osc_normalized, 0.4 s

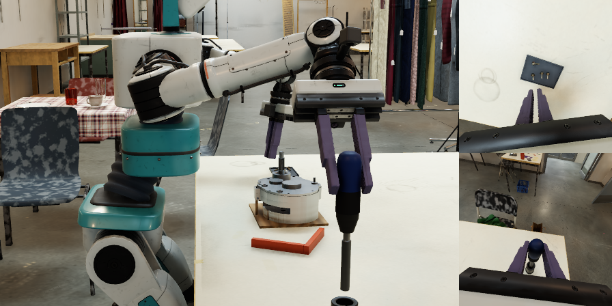R 344 -811 284, 0 -70 -71, -100 -1 0, 34. L 362 393 62, -18 -10 -98, 50 -87 0, 10. Base. Camera 140 -1693 519, 4 98 -21, 100 -4 -1

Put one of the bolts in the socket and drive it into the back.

[0.000, 0.000, 0.000, 0.000, 0.000, 0.000, 0.62, 0.076, 0.050, -0.158, 0.000, 0.003, -0.058, 0.84, 0.000, 0.000, 0.000]
